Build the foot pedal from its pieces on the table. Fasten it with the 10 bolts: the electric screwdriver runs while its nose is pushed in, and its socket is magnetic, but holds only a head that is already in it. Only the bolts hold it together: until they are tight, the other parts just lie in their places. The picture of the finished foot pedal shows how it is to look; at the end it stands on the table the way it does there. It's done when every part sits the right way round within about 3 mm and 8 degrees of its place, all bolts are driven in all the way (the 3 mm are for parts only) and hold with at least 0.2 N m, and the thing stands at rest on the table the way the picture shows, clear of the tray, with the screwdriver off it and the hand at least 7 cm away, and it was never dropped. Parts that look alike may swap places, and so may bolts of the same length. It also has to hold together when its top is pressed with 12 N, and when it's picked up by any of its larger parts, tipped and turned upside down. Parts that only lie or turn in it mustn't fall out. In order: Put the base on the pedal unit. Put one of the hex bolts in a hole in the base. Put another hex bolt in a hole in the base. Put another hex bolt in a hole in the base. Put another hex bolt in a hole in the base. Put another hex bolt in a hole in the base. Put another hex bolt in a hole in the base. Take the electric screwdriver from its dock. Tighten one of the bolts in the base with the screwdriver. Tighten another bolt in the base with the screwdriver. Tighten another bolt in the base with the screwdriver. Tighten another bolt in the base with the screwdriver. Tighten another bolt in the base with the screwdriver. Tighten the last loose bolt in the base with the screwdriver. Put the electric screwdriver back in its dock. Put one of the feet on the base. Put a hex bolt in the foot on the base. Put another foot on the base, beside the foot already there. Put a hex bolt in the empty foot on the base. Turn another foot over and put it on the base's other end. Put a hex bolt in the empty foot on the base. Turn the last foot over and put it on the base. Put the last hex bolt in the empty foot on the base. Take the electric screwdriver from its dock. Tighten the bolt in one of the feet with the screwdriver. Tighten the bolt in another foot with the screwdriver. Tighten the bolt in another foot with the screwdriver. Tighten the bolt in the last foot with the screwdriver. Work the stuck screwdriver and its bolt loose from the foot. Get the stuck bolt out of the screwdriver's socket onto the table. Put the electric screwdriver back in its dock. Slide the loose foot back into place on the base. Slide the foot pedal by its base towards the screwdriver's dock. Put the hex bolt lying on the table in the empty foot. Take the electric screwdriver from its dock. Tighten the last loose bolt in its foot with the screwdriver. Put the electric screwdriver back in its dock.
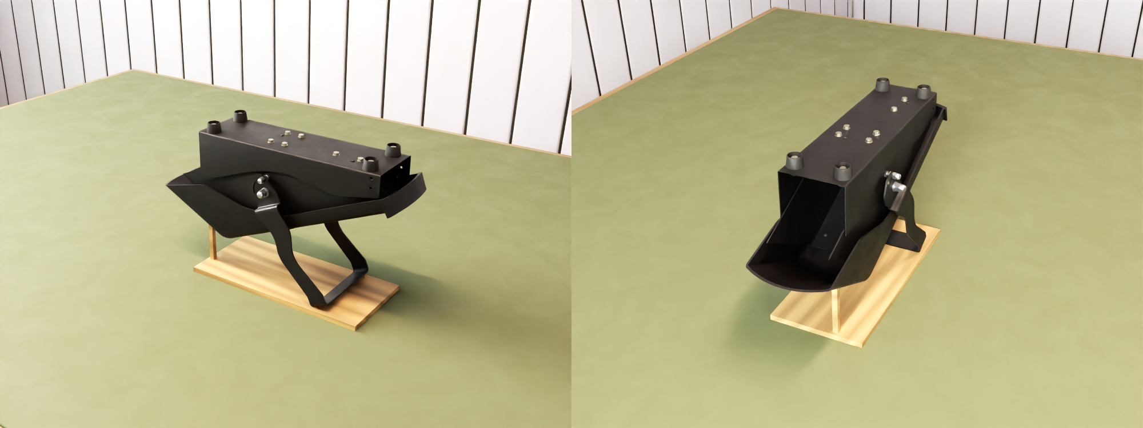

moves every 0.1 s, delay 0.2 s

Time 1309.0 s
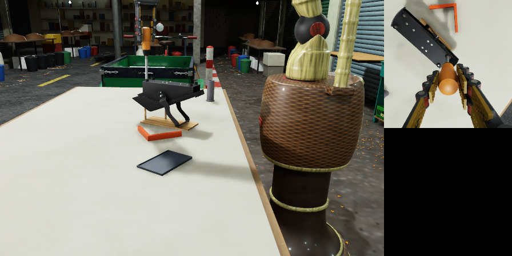C518 R457512572493600504407495463036e559409569

hold
hold
hold
hold
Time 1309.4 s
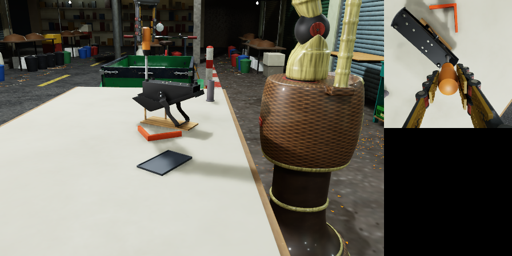C518 R457512572493600504407495463036e559409569

hold
hold
hold
hold
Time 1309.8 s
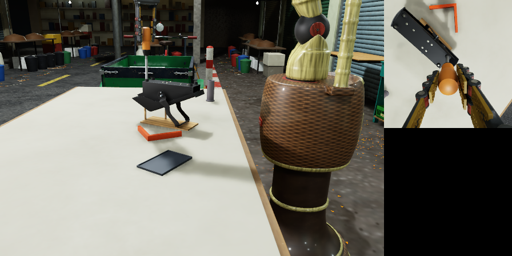C518 R457512572493600504407495463036e559409569

hold
hold
hold
hold
